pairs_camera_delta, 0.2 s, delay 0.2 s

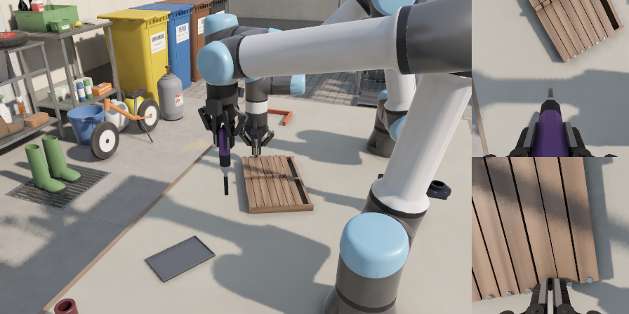R 73 -26 1409, 3 88 47, -99 -4 13, 5. L -30 -47 1008, 2 88 47, 89 20 -41, 27. Camera 1454, -2 -88 -47

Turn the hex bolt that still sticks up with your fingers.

R: position x=+0 y=+0 z=+0 grip=-5 | L: position x=+0 y=-1 z=+0 grip=-10
